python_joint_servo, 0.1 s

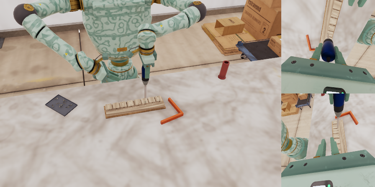R joints 114 38 -134 105 -25 35 -102, 443 -75 949, -11 75 -65, 99 14 0, 16. L joints 101 21 -95 94 126 -104 15, 485 62 985, 0 0 -100, -100 -1 0, 37. Torso joints 318. Base. Camera 1365 -165 1711, -71 16 -69, 22 98 0
right.servo_j([1.997, 0.672, -2.345, 1.837, -0.443, 0.610, -1.776])
right.gripper.move(0.016)
left.servo_j([1.766, 0.370, -1.658, 1.636, 2.191, -1.815, 0.266])
left.gripper.move(0.037)
torso.move(0.318)
base.move(0.000, 0.000, 0.000)

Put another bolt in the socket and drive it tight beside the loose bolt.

right.servo_j([2.114, 0.760, -2.336, 1.895, -0.696, 0.794, -1.642])
left.servo_j([1.763, 0.371, -1.657, 1.638, 2.188, -1.813, 0.266])
left.gripper.move(0.027)
torso.move(0.320)
